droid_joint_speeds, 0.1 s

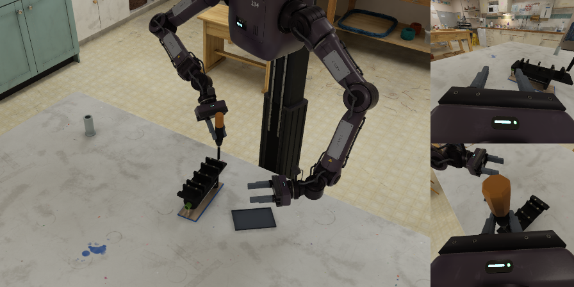R joints 45 34 -87 111 -24 -23 54, 356 119 235, 19 75 -64, 97 -25 -1, 28. L joints -3 62 -63 68 55 44 -109, 415 370 168, 81 -58 -8, -58 -81 -6, 60. Torso joints 889. Base. Camera 1302 1258 1332, -50 -62 -61, -78 62 1

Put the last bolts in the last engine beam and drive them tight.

[0.00, 0.01, 0.00, 0.00, 0.00, 0.01, 0.00, 1.00, 0.00, 0.01, -0.01, 0.02, -0.01, -0.01, -0.01, 0.45, 0.000, 0.000, 0.000, 0.00]
